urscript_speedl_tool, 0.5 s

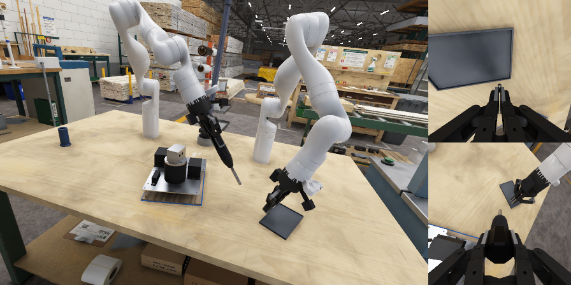R 37 266 653, 54 83 -16, 30 -36 -88, 34. L 230 444 559, -33 94 10, -70 -18 -69, 2. Camera 501, 4 39 92, 99 -10 0

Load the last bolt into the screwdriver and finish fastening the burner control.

speedl(in_tool([0.000, 0.000, 0.000, 0.00, 0.00, 0.00]), a=5) # right
rq_move(183) # right
speedl(in_tool([-0.018, -0.001, 0.004, -0.09, -0.10, 0.72]), a=5) # left
rq_move(255) # left
